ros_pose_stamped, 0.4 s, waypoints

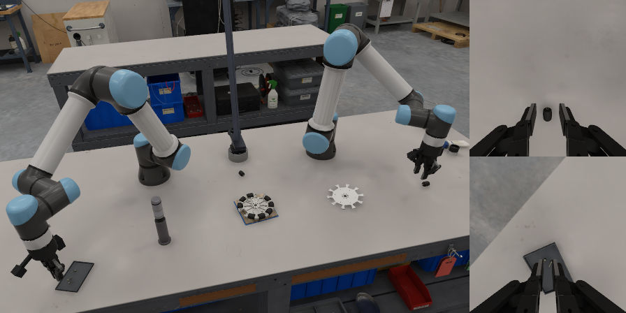R 607 -718 76, 0 0 -100, -71 -71 -1, 13. L 428 700 90, -3 -2 -100, -100 -7 3, 36. Camera 1388 -263 958, -82 14 -56, 20 98 -4
right_pose: {position: {x: 0.6071, y: -0.7176, z: 0.0756}, orientation: {x: -0.923, y: 0.384, z: -0.001, w: 0.003}}
right_gripper: {position: 0.0133}
left_pose: {position: {x: 0.4282, y: 0.6998, z: 0.0897}, orientation: {x: 0.731, y: -0.682, z: -0.004, w: 0.018}}
left_gripper: {position: 0.0363}

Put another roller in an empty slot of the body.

right_pose: {position: {x: 0.6068, y: -0.7181, z: 0.0755}, orientation: {x: -0.922, y: 0.387, z: 0.003, w: -0.001}}
left_pose: {position: {x: 0.4247, y: 0.7501, z: 0.0816}, orientation: {x: 0.730, y: -0.683, z: 0.003, w: 0.000}}
